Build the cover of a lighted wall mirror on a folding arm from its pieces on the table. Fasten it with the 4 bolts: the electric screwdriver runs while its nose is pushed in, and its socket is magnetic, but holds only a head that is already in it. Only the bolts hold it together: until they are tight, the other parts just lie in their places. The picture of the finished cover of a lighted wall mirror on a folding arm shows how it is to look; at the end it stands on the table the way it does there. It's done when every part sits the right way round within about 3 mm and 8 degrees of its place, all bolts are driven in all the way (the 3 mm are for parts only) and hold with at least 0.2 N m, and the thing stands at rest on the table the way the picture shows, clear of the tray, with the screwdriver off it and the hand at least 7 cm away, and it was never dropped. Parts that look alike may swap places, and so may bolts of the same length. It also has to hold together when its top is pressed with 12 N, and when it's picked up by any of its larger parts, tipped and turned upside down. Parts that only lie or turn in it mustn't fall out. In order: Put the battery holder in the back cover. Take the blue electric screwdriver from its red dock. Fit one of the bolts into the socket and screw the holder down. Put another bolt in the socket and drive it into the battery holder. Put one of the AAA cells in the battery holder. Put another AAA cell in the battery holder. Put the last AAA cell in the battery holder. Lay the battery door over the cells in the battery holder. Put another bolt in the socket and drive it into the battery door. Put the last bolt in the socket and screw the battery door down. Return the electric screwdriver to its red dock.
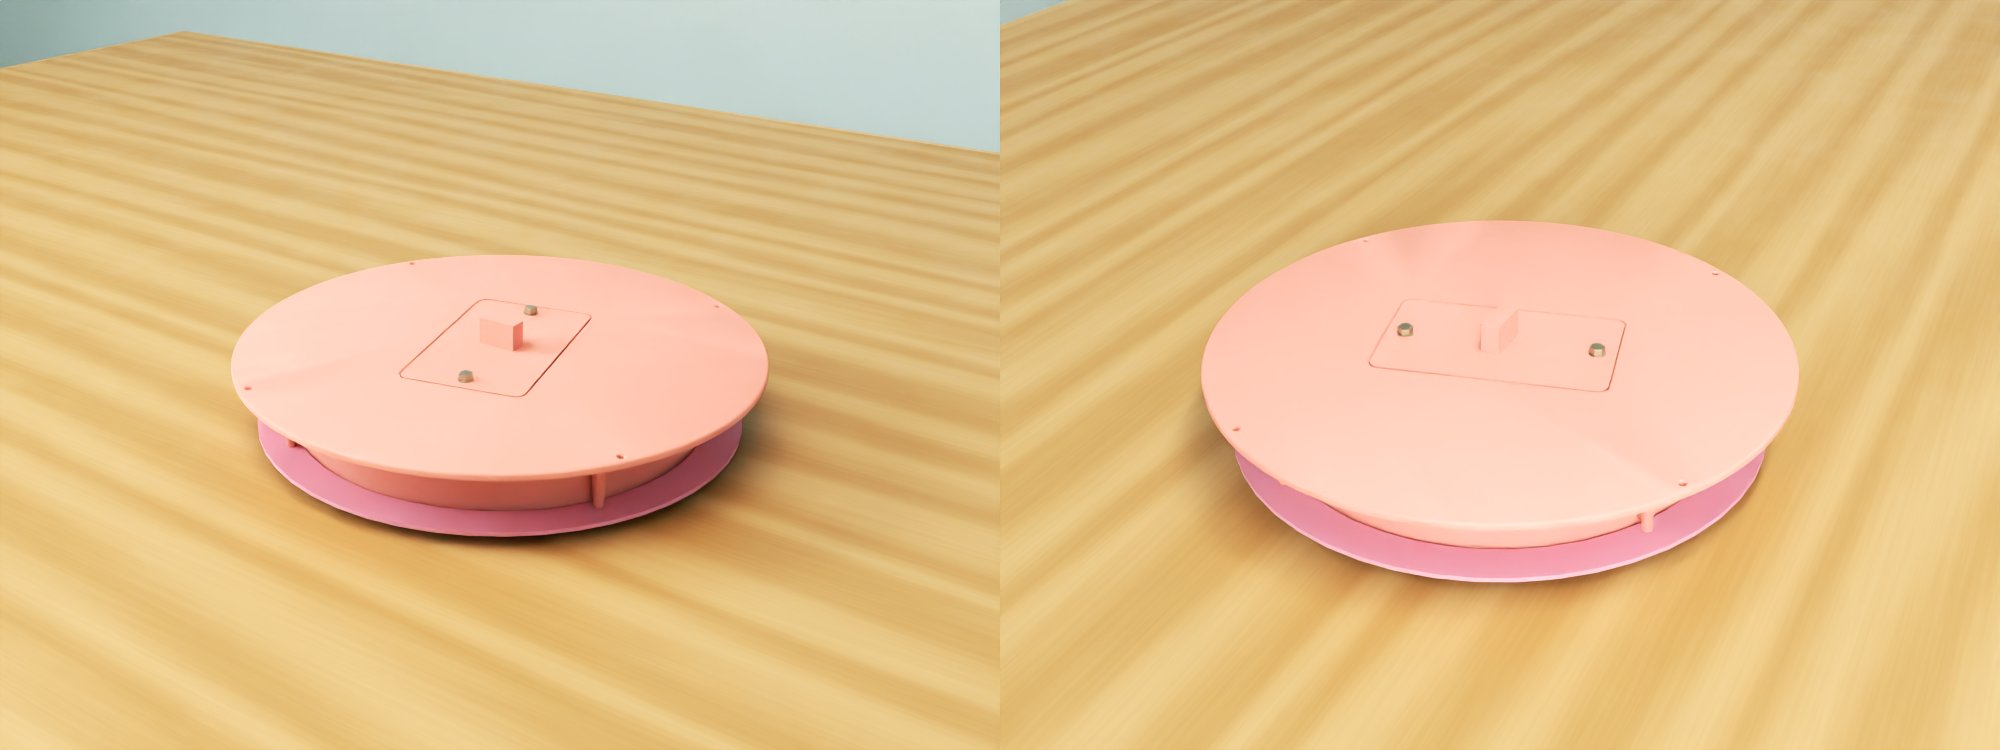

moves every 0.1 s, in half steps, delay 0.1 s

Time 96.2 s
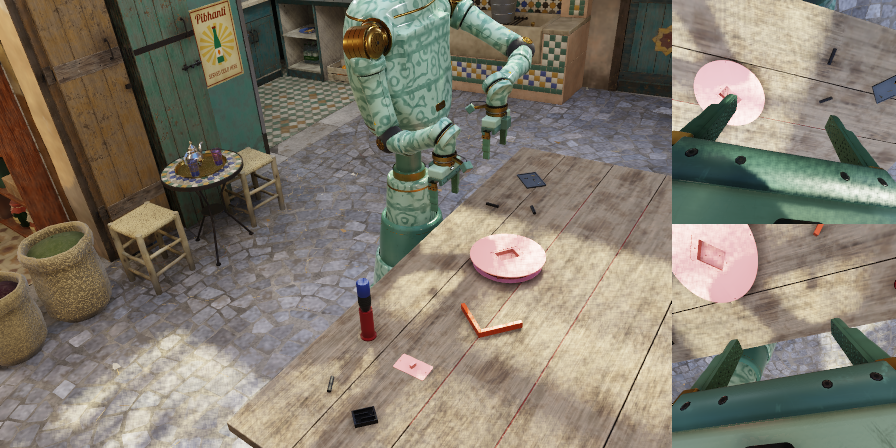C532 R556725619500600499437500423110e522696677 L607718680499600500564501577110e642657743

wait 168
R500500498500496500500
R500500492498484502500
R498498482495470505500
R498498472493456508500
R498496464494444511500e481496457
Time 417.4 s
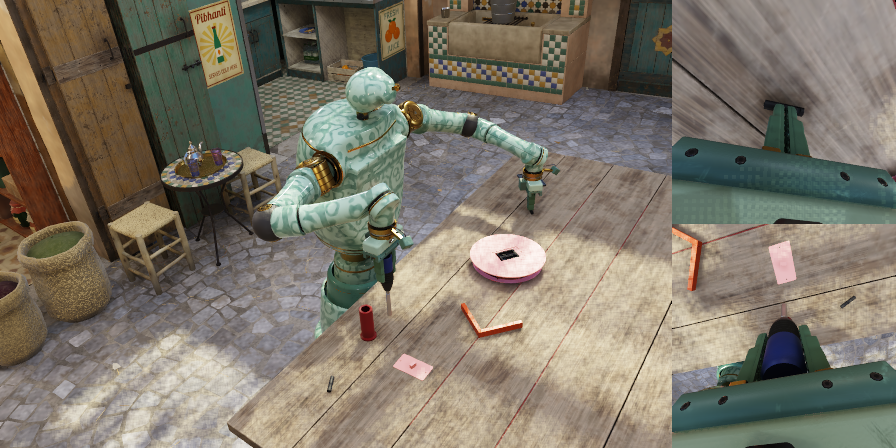C532 R506728540501600499437500423037e436688553 L648793703502600501493501400003e601726757

L486502501
L488502501
L492502500
hold
hold
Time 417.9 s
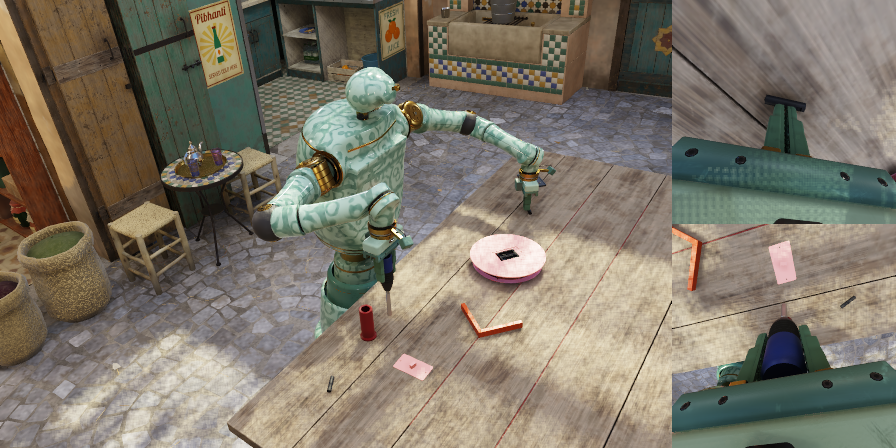C532 R506728540501600499437500423037e436688553 L644793703502600501493501400003e600725759

L500502500
L500500500
L500496500
L500490500
L500488500
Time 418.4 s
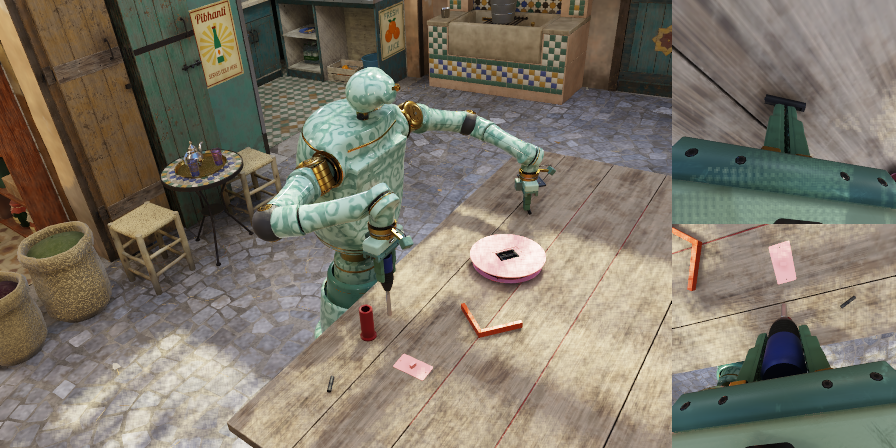C532 R506728540501600499437499423037e436688553 L644792703501600501493501400003e600725759

L496490501
L491492504
L484496510
L478498513
L482500510
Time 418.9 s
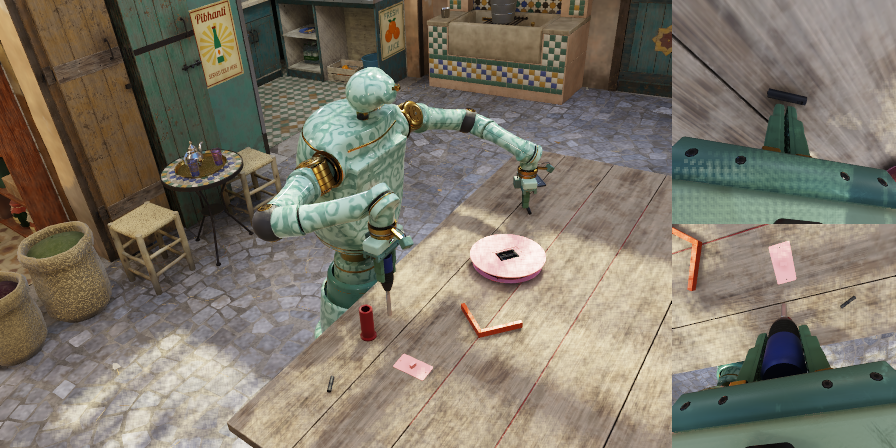C532 R506728540501600499437500423037e436688553 L643790704501600501493501400003e600723761

L491500504
hold
hold
hold
hold
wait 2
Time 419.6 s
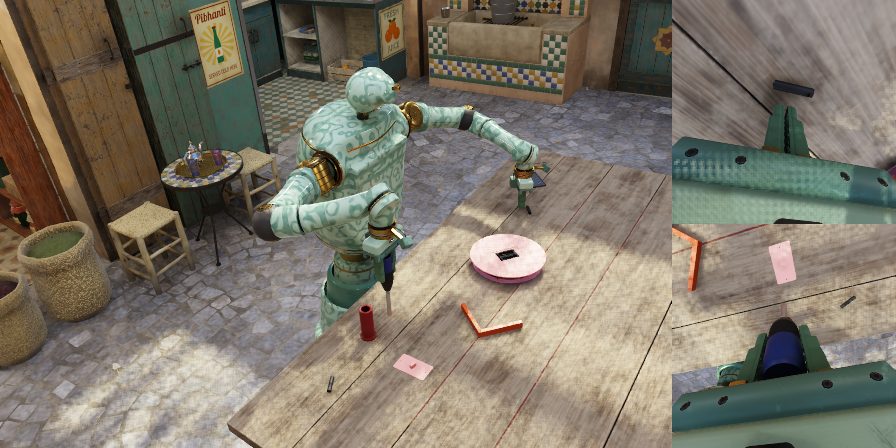C532 R506728540501600499437499423037e436688553 L640790705501600501493501400003e599722763

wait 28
L506500501
L518500498
L528502496
L531502493
L527502492
L515506495
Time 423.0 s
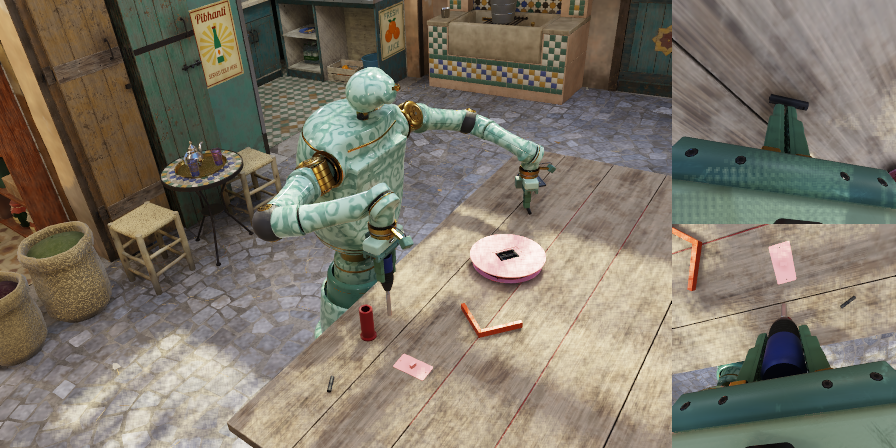C532 R506728540501600499437499423037e436688553 L646791704501600501493501400003e600724759

L506508499
L502510500
L498508500
L496504501
L492502502
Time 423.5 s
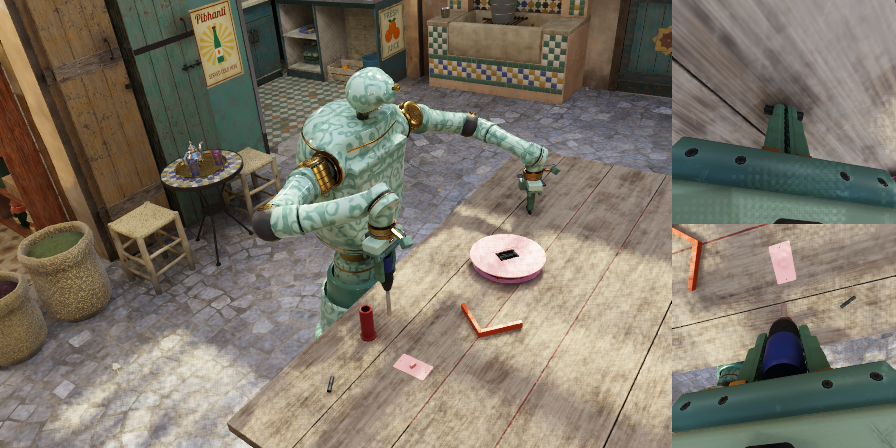C532 R506728540501600499437500423037e436688553 L648793703501600501493501400003e601726757

L486502503
L482502502500502500500
L482504502
L486504503
L492502502
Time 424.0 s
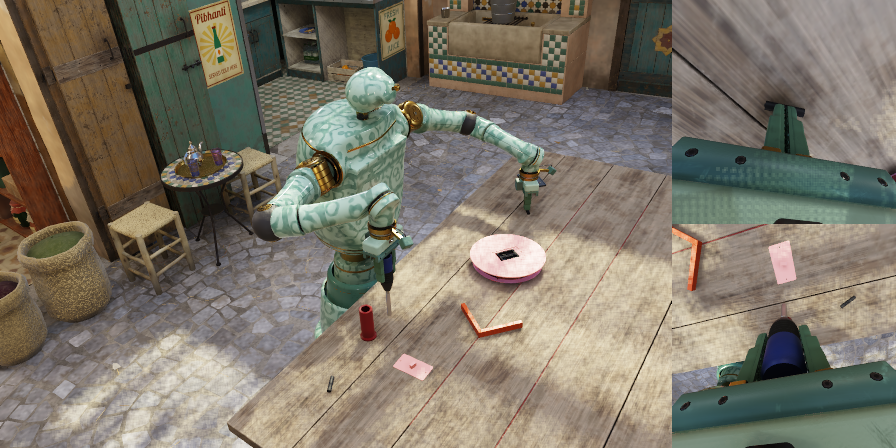C532 R506728540501600499437500423037e436688553 L645793703502600501492501400003e600725759

hold
hold
hold
hold
L498500500
L498496500
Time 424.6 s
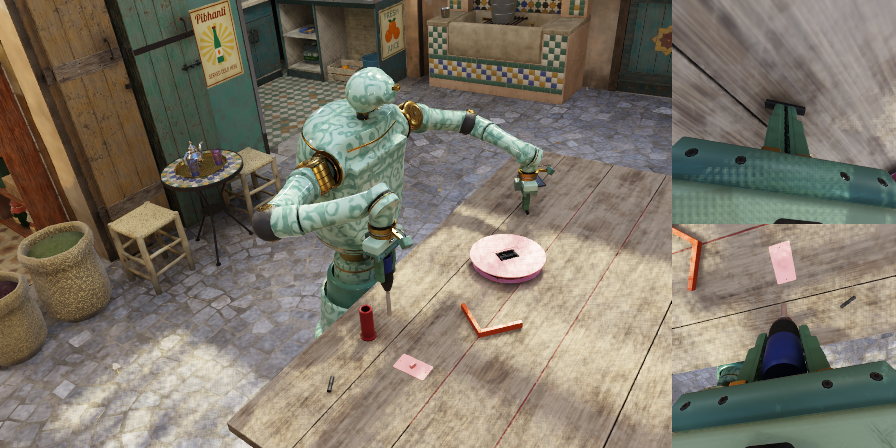C532 R506728540501600499437500423037e436688553 L644793703501600501492501400003e600725760

L500492500
L500488500
L495490503500500500540
L486494509500500500540
L478498513500500500540
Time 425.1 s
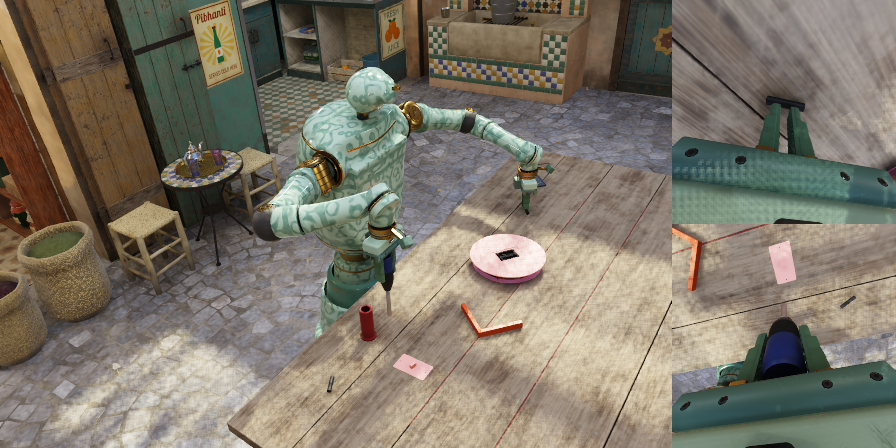C532 R506728540501600499437500423037e436688553 L643791704501600501492501400026e600724760

L478498513500500500517
L484498510
hold
L496500503
L498500500
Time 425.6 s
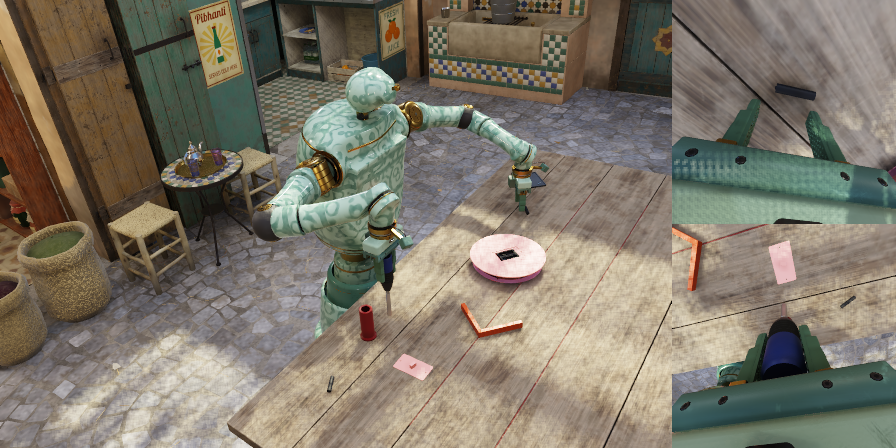C532 R506728540501600499437499423037e436688553 L639790706502600501492501400058e598721764

hold
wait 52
L504498499
L508498498498500502500
L513498495499500504500
L519498492501500504500
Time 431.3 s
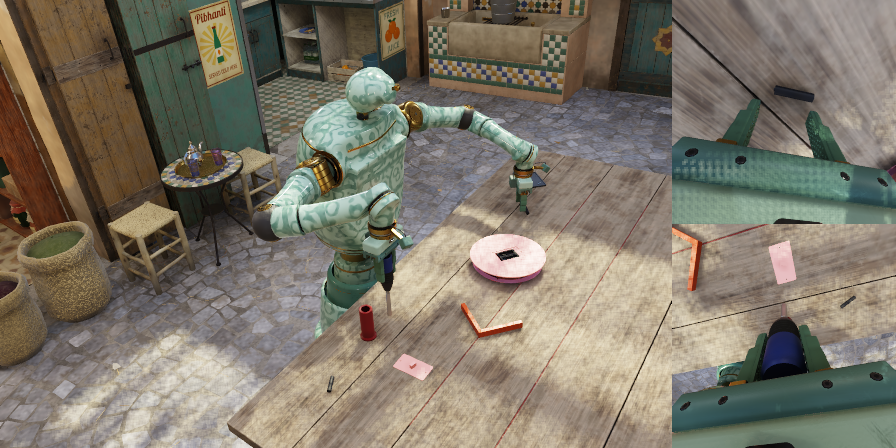C532 R506728540501600499437499423037e436688553 L640790705500600500492500400058e599721764

L521502492501498504500
L517504494501500504500
L509506496500500502500
L505508497
L502508498
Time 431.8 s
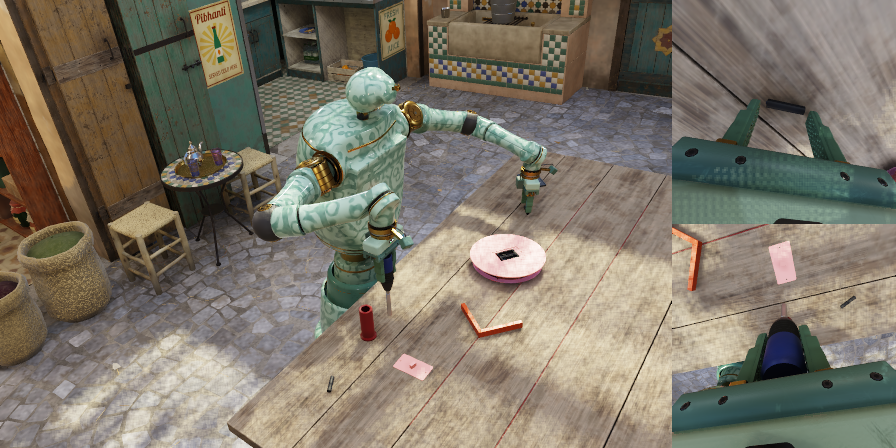C532 R506728540501600499437499423037e436688553 L644792703497600501493501400058e601725758

L500506500
L500504500
hold
L500500500
hold
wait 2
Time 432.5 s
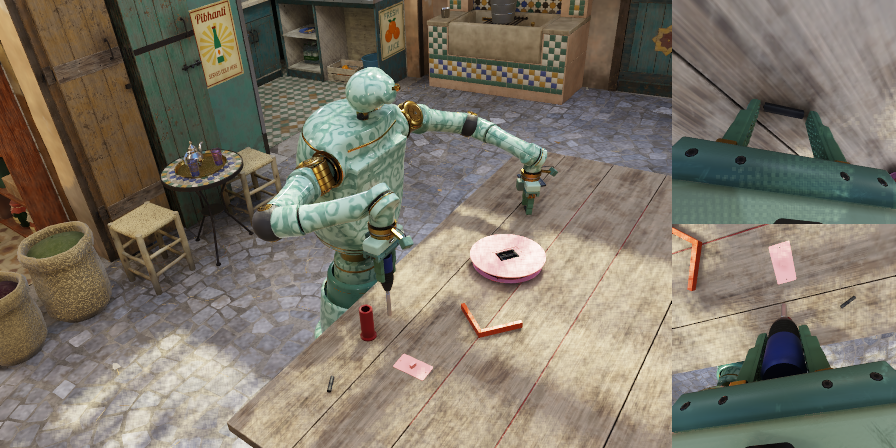C532 R506728540501600499437499423037e436688553 L645793703497600501493501400058e601726758

hold
hold
hold
hold
hold
L500498500500500500482
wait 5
L498500502500500500490
hold
hold
hold
L500500500
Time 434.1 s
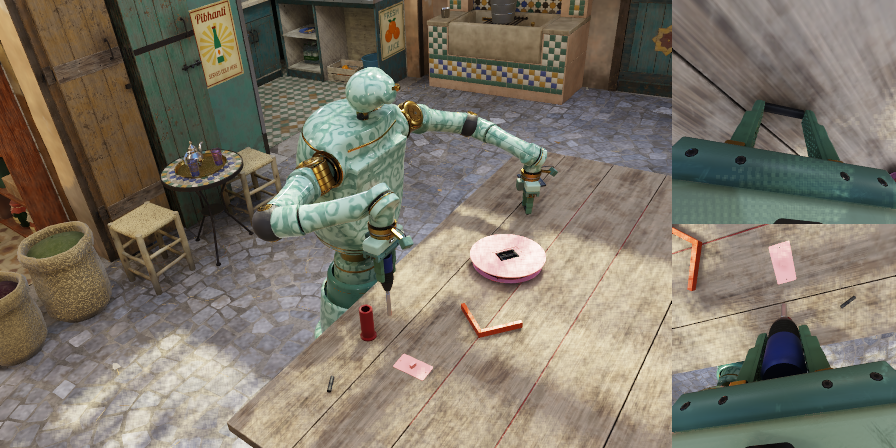C532 R506728540501600499437500423037e436688553 L645793703497600501493501400048e601726758

hold
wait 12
L500496500
L500490500
L498482498500498500500
L494472493500492500500
